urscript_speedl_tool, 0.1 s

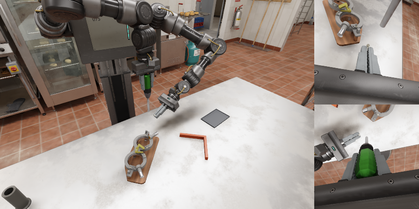R -51 373 653, 1 100 0, -85 0 -53, 33. L -12 562 670, -68 44 -59, -68 -7 73, 2. Base. Camera 642, -1 59 81, 100 2 0

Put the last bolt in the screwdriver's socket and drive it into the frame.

speedl(in_tool([0.000, 0.000, 0.000, 0.00, 0.00, 0.00]), a=5) # right
rq_move(252) # right
speedl(in_tool([0.051, 0.020, 0.062, 0.04, 0.10, 0.16]), a=5) # left
rq_move(255) # left
set_base([0.000, 0.000, 0.00])
